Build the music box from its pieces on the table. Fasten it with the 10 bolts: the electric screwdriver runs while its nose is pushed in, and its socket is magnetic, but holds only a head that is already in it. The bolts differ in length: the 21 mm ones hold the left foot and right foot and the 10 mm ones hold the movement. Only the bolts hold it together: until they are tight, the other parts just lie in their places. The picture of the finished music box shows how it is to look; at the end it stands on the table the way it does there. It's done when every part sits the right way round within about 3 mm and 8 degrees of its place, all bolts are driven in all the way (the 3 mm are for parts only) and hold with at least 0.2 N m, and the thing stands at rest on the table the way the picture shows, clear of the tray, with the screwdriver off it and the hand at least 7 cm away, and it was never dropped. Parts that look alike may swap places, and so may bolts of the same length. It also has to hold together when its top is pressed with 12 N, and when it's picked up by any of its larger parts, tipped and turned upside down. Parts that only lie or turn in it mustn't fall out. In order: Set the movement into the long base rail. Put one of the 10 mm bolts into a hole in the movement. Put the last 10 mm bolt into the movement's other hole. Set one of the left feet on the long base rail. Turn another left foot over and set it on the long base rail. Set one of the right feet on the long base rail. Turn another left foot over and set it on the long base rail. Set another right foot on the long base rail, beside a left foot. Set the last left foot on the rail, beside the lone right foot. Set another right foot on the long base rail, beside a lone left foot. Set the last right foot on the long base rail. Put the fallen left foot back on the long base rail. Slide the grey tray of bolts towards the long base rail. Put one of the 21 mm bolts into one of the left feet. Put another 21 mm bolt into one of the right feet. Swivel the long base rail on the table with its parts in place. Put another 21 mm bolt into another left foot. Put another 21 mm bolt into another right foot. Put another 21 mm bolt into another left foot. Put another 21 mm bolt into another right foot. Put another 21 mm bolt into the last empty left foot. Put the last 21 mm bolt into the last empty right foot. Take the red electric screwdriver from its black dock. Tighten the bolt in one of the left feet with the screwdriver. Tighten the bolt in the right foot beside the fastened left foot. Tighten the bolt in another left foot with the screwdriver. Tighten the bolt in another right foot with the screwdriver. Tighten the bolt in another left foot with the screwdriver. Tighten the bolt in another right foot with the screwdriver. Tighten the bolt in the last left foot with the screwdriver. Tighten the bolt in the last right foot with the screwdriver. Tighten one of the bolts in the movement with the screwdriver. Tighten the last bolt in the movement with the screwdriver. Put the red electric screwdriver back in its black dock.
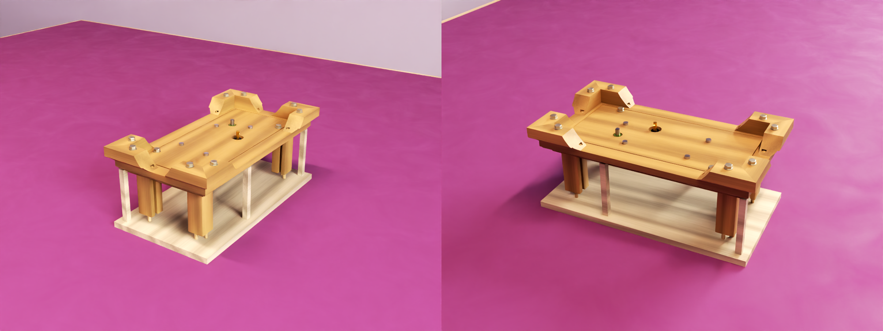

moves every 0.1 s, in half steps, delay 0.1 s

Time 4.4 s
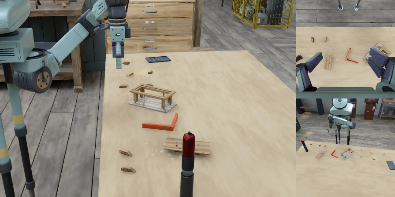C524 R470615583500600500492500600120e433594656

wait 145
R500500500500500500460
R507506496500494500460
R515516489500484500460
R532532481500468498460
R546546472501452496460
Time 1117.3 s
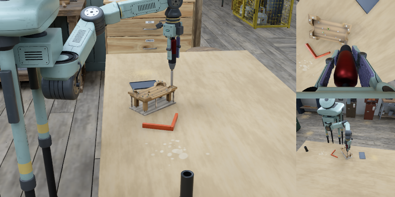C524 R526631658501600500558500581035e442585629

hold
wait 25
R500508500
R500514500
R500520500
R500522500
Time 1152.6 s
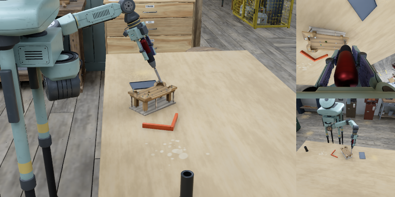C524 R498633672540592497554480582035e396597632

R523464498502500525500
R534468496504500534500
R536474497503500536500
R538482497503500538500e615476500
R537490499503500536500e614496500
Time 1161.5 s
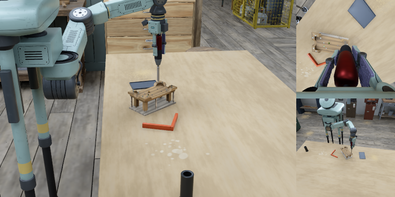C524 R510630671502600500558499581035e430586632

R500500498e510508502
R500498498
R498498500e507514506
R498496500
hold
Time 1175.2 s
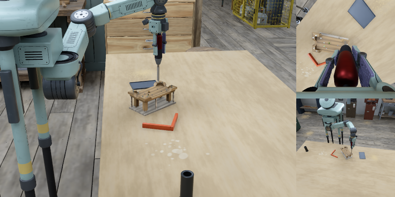C524 R510630671501600500558499581035e431589632

hold
hold
hold
hold
hold
hold
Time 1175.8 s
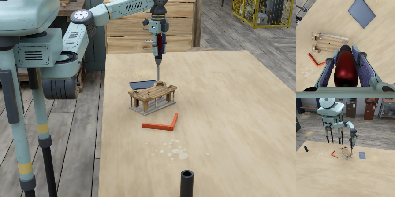C524 R510630671501600500558499581035e431589632

hold
hold
R500508500
hold
hold
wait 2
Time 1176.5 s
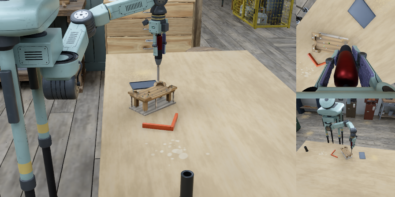C524 R510630671501600500558499581035e431589632

hold
hold
hold
hold
Re499484496
hold
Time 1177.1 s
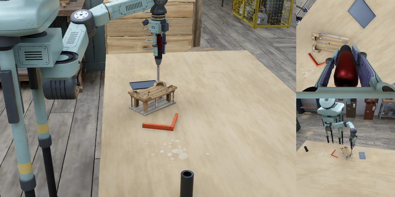C524 R510630671501600500558500581035e431588632

hold
hold
R500506500
R500504498
R500502498
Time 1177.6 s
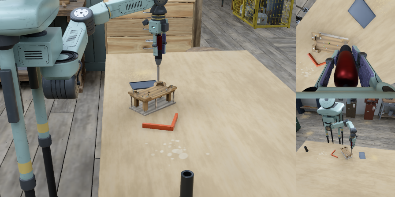C524 R510630671501600500558499582035e431587632

R500500500
R498498500
R498496500
R498494500e501508502
hold
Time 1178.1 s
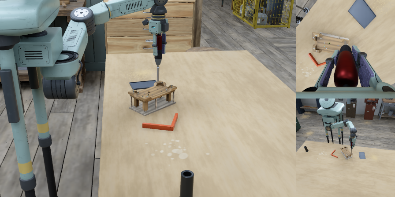C524 R510629671500600500558500581035e431587632

R500496500
hold
hold
hold
hold
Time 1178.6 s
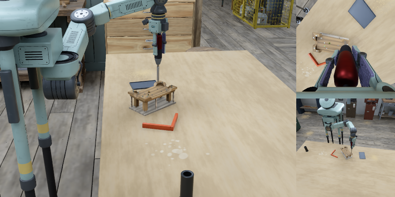C524 R510629671500600500558500581035e431588632

hold
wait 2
R500496500
R500494500
R500494500
hold
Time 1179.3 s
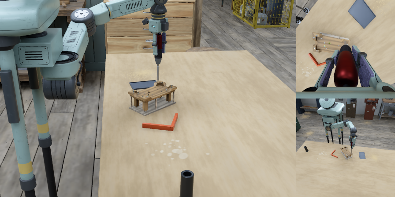C524 R510629671500600500558500581035e431587632

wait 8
R498500500
R498506500
R498510500
R500510500
R500510500
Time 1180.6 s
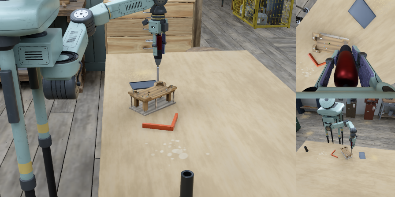C524 R510630671501600500558500581035e430588632

hold
hold
hold
hold
R502508500
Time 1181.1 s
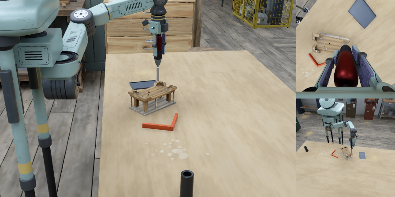C524 R510630671500600500558500581035e431588632

hold
hold
R500506502
hold
R500508500
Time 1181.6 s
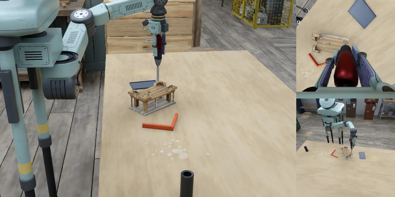C524 R510630671500600500558500581035e431588632

hold
hold
R500506500
hold
hold
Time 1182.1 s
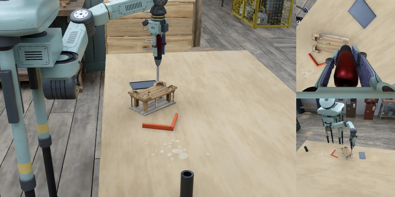C524 R510630671500600500558500581035e430588632

hold
hold
Re500494498
hold
hold
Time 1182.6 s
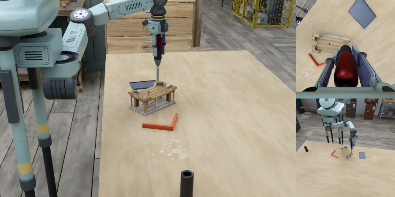C524 R510630671500600500558500582035e430587632

hold
hold
hold
R502508499
R500508498
